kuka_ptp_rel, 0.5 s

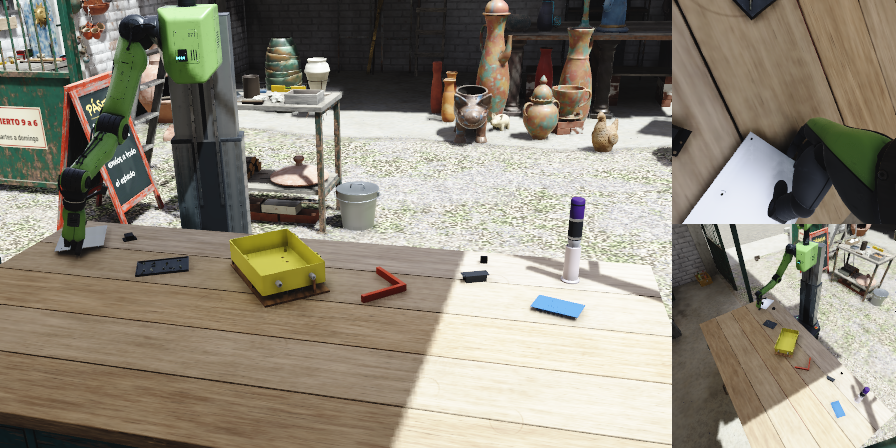R joints 27 13 50 -78 -18, 477 -330 781, -60 -28 -75, 77 4 -63, 22, tips 17 21 106, 16 74 108, 6 43 74, -10 40 66. Torso joints 821. Base. Camera 2460 429 1590, -93 2 -37, 3 100 -3

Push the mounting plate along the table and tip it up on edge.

PTP_REL {A1 11.73, A2 -0.03, A3 -21.47, A4 1.32, A5 -3.94}
GRIP(19.9)
SET_index({index_x 1.2, index_y -2.4, index_z -0.7})
